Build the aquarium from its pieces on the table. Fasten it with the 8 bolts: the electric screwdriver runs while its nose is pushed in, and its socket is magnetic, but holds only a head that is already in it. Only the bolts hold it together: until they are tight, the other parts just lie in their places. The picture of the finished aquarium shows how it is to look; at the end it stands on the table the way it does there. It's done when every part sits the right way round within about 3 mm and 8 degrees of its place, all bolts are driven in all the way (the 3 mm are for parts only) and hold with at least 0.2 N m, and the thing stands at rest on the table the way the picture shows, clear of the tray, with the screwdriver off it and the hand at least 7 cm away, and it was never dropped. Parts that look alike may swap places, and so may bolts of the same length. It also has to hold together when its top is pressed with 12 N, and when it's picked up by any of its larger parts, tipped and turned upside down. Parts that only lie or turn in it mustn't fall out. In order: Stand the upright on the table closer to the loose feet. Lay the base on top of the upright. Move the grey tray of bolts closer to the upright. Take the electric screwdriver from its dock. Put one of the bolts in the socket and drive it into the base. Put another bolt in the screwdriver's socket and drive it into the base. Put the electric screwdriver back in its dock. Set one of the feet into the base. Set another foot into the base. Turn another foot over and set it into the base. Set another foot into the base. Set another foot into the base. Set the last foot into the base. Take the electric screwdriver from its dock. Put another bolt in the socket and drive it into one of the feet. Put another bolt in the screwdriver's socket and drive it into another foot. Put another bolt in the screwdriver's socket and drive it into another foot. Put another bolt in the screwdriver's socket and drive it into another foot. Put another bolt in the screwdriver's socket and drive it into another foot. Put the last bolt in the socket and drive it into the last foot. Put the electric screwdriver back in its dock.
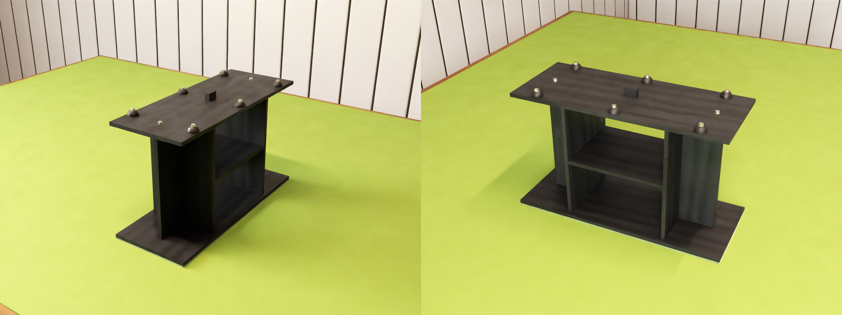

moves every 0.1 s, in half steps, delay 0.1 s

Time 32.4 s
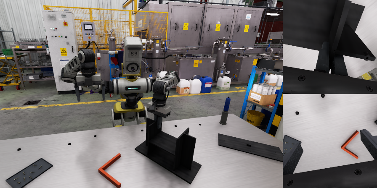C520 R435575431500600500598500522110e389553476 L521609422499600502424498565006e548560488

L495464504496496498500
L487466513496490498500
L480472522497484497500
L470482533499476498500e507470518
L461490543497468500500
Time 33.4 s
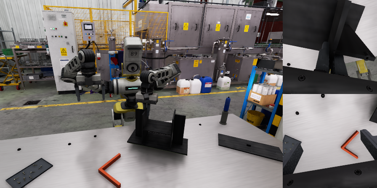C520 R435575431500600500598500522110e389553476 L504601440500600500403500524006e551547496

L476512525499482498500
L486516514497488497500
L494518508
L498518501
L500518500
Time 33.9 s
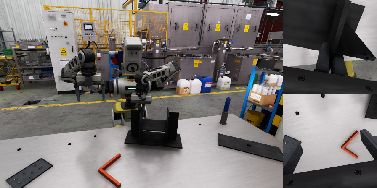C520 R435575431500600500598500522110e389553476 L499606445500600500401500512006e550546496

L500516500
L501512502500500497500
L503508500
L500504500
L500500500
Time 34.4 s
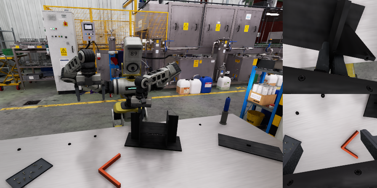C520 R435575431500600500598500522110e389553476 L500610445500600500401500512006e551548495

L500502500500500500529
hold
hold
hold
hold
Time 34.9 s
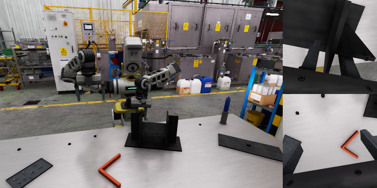C520 R435575431500600500598500522110e389553476 L500611445500600500401500512035e551548495

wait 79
R500498500
R500492500
R500486500e505486506
R500480500
R500478500e509480511
R500482500
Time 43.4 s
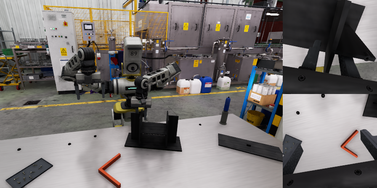C520 R435572431500600500598500522110e391549478 L500611445500600500401500512035e551548495

R500486500
hold
hold
hold
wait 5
R504500502500500497500e499494506
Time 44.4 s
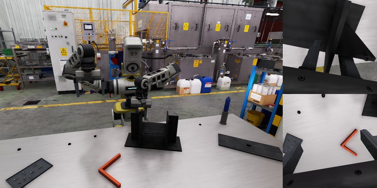C520 R435569431500600500598500522110e392548478 L500611445500600500401500512035e551548495

R514498501499498493500
R525496502500494487500
R539494504499492480500e497500500
R552490506498490470500
R566482510499488464500e494502502
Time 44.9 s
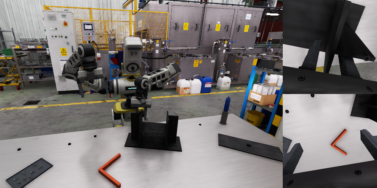C520 R444568432516599499595484528110e391548478 L500610445500600500401500512035e551548495

R577474514500486459500e495500504
R586460522500486450500e495500504
R591446528502488443500e493504504
R596428534504488436500e493504504
R594408541508488431500e491504502
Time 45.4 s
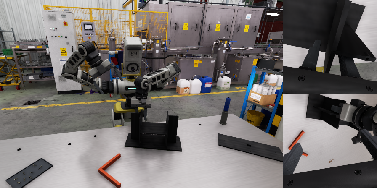C520 R468555439561579505572442538110e390548479 L500611445500600500401500512035e551548495

R587388545512492427500e490506503
R574370545517494423500e490506503
R557352544520496421500e490506503
R536338540527498420500e488506502
R513332531534502422500e488508502
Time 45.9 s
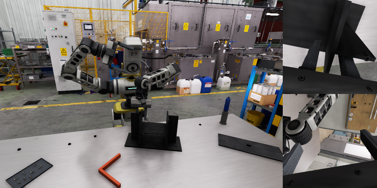C520 R486518451597518518513404526110e388549480 L500610445500600500401500512035e551548495

R490334516541504424500e487508503
R469340500548506426500e488508505
R453354484553506432500e490508503
R442374468558506439500e490508503
R435400453563506445500e488508502
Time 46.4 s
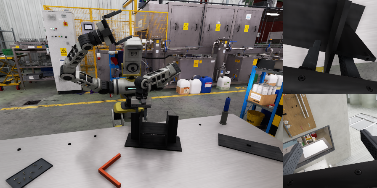C520 R478477449586450503451415483110e385550481 L500611445500600500401500512035e551548495

R435428444567506452500
R443454438569504461500e490508503
R450480437569500471500
R463504443567498478500e490506503
R473522449567496483500e493510498
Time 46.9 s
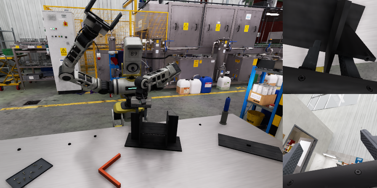C520 R463467434566436461428461442110e382552482 L499610445500600500401500512035e551548495

R485538457563494492500e494508499
R496548470558492498500
R503554482554490502500e494502502
R508554494551488505500
R510554502545488507500
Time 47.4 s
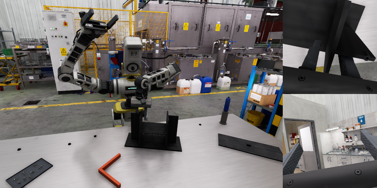C520 R462480426569463438433500426110e380553483 L499610445500600500401500512035e551548495

R512550511536488509500
R512544514530490508500
R510538512525490508500
R509530514519492507500
R506522511515494506500
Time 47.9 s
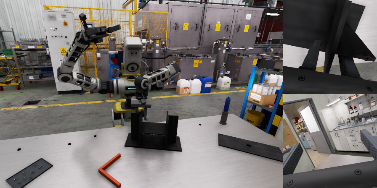C520 R465492430577486438440517422110e379554484 L500611445500600500401500512035e551548495

R504512507508496504500
hold
hold
R500500500
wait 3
R500508503501500504500 L500496500
R499520506504500507500 L500488500
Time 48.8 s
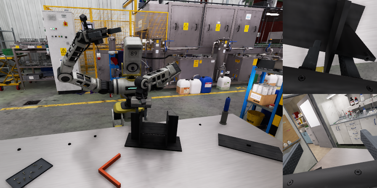C520 R465493431578490439441519421110e379554484 L500611445500600500401500512035e551548495

R499534511505500512500 L500478500
R498550517507498518500 L500470500e494486508
R499568524509498526500 L500460500
R499582530513496534500 L503452500
R500590534514496535500 L512450498502504499500
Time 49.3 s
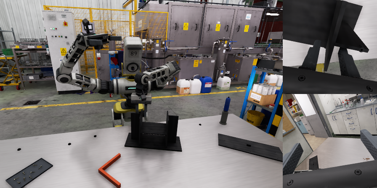C520 R465507435579508440439513422110e375556486 L500602445500600500401500512035e550545497

R499594537515494537500 L524452498500510497510
R498594538515494537500e487506513 L543458495498516494500e514486517
R498590538514492535500 L562462493496520493500
R496576532513492531500 L582470492498526491500
R498562525510494525500 L595480489497532490500e545498520
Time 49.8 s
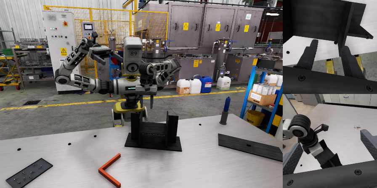C520 R464532446574541447441503419110e372559488 L511590444505600498403505526045e555542501

R500546518507494518500 L600490489497534487500
R497530513505496512500 L602496488498534486500
R499516506 L602510488500534487500e548510517
L603522492501536486500
R500500500501500502500 L600528492500536484500
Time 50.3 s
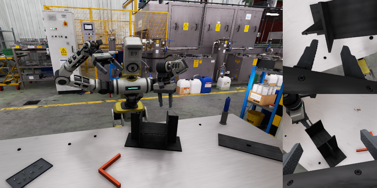C520 R464542449570553452444500417110e372560488 L539590441514599494418515555045e569545507

L600534489500534484500
R500500500 L600536489501534486500e542522519
L599538491503534485500
L599536491504534483500
L600536489504534483500
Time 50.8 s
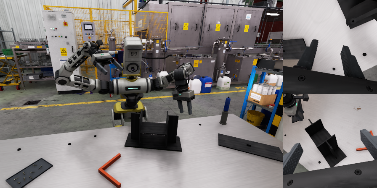C520 R464542449570553452444500417110e372560488 L567599439525596489444524579045e582552512

L600536489504534483500e533522517
L600536489504534483500
L599536488506534482500
L599536488506532482500
L599536488507532481500
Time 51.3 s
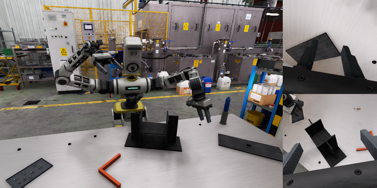C520 R464542449570553452444500417110e372559488 L595610435536592484476525594045e590559515

L600536489509532482500
L600536489509532482500
L600534489510532481500
L599532488510530481500
L599532488509530480500
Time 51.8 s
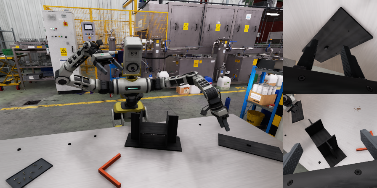C520 R464542449570553452444500417110e372559488 L623620432545587480510517598045e593569515

L596532488509530480500
L593530487510528481500
L579528489510524484500
L565524490508520485500
L545514491505514491500
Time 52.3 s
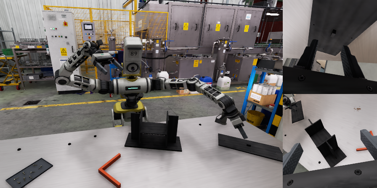C520 R464542449570553452444500417110e372559488 L648628430553581476536504593045e592579509

L528508493503508495500
L513504494502504496500
hold
L500500500
hold
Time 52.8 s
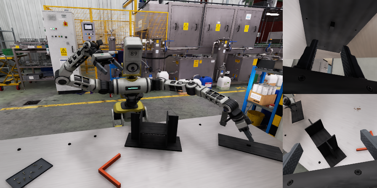C520 R464542449570553452444500417110e372559488 L654630429556579475542499591045e590582506

hold
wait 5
L500506500
L500514497500500500480
L500522497
L499528496500502500500
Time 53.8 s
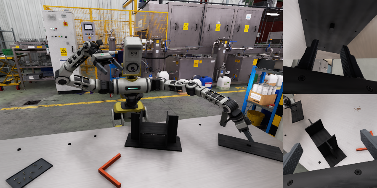C520 R464542449570553452444500417110e372559488 L654632429556579475542499591025e590583506

L500532497
L502532499
L500526500
L500518500
L500510500
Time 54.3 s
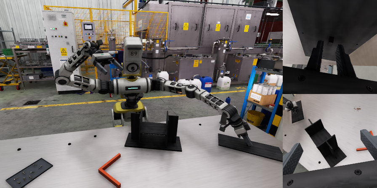C520 R464542449570553452444500417110e372559488 L654640428555579475542499591025e589587505

L499506498
hold
hold
L500500500500500500476
hold
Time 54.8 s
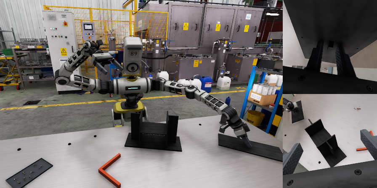C520 R464542449570553452444500417110e372559488 L654641428555579475542499591025e589588505

hold
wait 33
L500496500
L500490500
L500478500
L497468500e504476505
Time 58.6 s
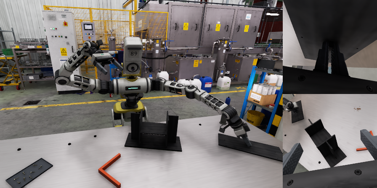C520 R464542449570553452444500417110e372559488 L654640428555579475542499591007e589587505

Re498498504 L489460499499498498500
L477452498e505462512
L463448497500498500500
L450440493501496502500
L438442492501494502500e499468506
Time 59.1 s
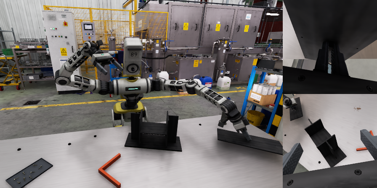C520 R464541449570553452444500417110e372560488 L647627427556579475541500591007e590576508

L430442488500494500500
L429442489500494500500
L423444489500496500500
L423444489500496500500
L423444489501494502500
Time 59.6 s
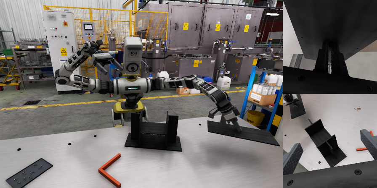C520 R464542449570553452444500417110e372559488 L627611424557579478536500593007e587567508

L424444490501494502500e467464483
L424444490500494500500
L424444490500494500500
L423446489500494500500
L423444489500494500500
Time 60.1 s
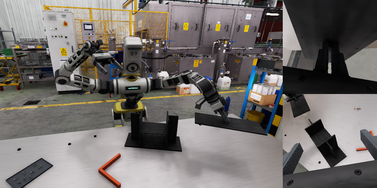C520 R464542449570553452444500417110e372559488 L606596421558580482531499595007e577559502

L424444490500496500500
L422450494500496500500e449472483
L422460500500494500500
L420472507500494500500
L417484512500494500500e463476497
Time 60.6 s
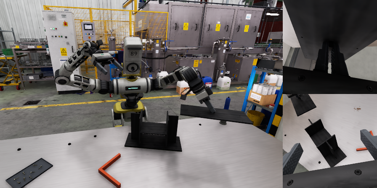C520 R464542449570553452444500417110e372559488 L584583420559579485525499597007e565553498

L413492518500494500500
L410500523500494500500
L408508527500494500500
L408510527
L409508529501496502500e465488495
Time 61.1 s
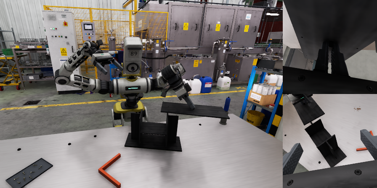C520 R464542449570553452444500417110e372559488 L560582426560579488520500598007e557548497

L409508529501494502500
L408508527500494500500e448482497
L408510527500494500500e436476501
L414508528500494500500
L420510525500494500500e448494497
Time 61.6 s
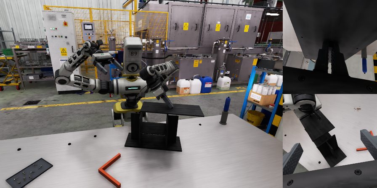C520 R464542449570553452444500417110e372559488 L534585434561579491515500599007e543544496

L433514519e449492501
L447518515500498500500
L465520511500498500500
L478518508
L490516503
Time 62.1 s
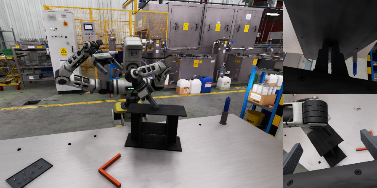C520 R464542449570553452444500417110e372559488 L520589438561579493512500599007e534544496

L496512501
L500506500502500499500
hold
hold
hold
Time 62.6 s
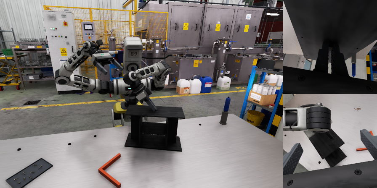C520 R464542449570553452444500417110e372559488 L519592439561579494512499599007e534545495

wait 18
L500500500
L499502498499500498500
hold
L497504500500500497500
L497504500499500496500
L496504498e490498501
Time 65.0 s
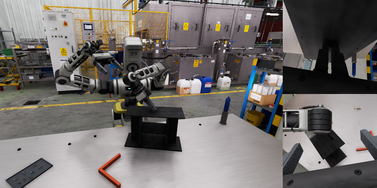C520 R464542449570553452444500417110e372559488 L518593438563577493512499599007e533545495

L497504500
L500504500502500499500
L502506499
L500506500
hold
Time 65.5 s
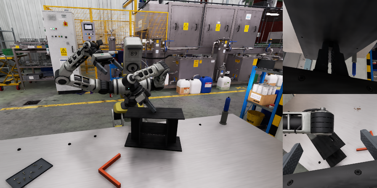C520 R464542449570553452444500417110e372559488 L518594438564577493512499599007e532546495

L500502500
hold
L500500500500500500519
hold
hold
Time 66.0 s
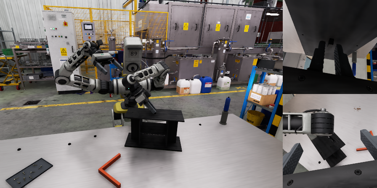C520 R464542449570553452444500417110e372559488 L518594438564577493512499599026e532546495

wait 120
R495506497503502500500 L500496500
R488514489506504501500 L500490500
R478526480510508502500 L501482504501504502500
R467536473513512503500 L505478512503508503500
R455548465517516504500 L513476525508516506500
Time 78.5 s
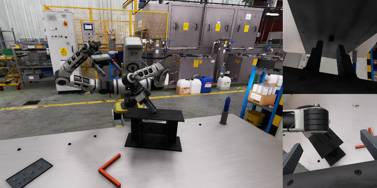C520 R460546446567557452440504420110e370562489 L518592439563577493514498599026e534544496

R444558458521520506500 L519478539515524511500
R440564453522522508500 L526484554517536514500e580466540
R438566450522524508500 L532492567520546517500
R436566452521526506500 L537496576521554519500
R436566452519528507500e488516510 L541500580519560520500e619498565
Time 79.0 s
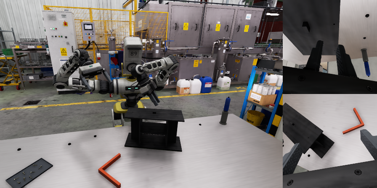C520 R444562434554569452425514436110e366569490 L525587453549586486546488588026e558537508

R436566452519528507500 L542500582515562518500
R436564452516528507500 L542500585514564517500
R435568450516530507500 L543500584510566515500
R435566450515530508500 L542500582506566513500e600554586
R435564450514530507500 L539500582503564513500
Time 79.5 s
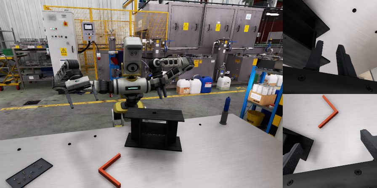C520 R426581420536581453409518462110e364574491 L537587476521594474590491543026e589546529

R435564450514530507500 L537500579501560510500
R435564450512530508500 L534500568498552507500
R438562450509532508500e504502492 L526498554497544505500
R435564450506532508500 L518500537498532504500
R433564451506532508500 L512500524498520501500
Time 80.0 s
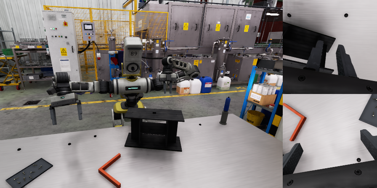C520 R408599406517588455401514492110e365576489 L545587494499594467600499494026e604562549

R433564451506532508500 L507500512498510501500
R435562450505532509500
R433562451502532509500
R435562453502532509500
R438560453501532510500e525504471
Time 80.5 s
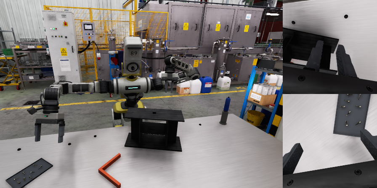C520 R390617393496591458403507523110e369579483 L547587497496594466599500487026e605565551

R445556452499530508500
R451544457498526507500 L500500500
R459538466497522505500
R472528476497514505500
R483518486497508503500
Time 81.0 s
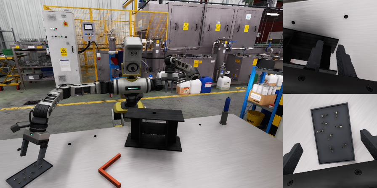C520 R376630382480590461411500546110e377581475 L547587497496594466599500488026e604565551

R491508492498504501500
hold
hold
hold
hold
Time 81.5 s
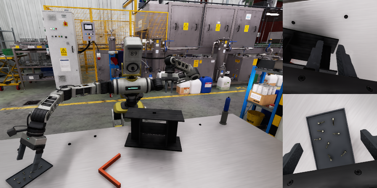C520 R374632380478589460412500548110e377582474 L547587497496594466599500488026e604565551

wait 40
R500502500
R502510499500502500500
R502518499
R503526497
R503532497
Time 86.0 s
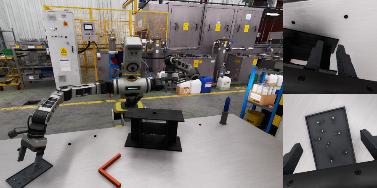C520 R374636380477589461413500549110e378583473 L547587497496594466599500488026e604565551

R502534499
R500532500
R502524499
R502518499
R500510500
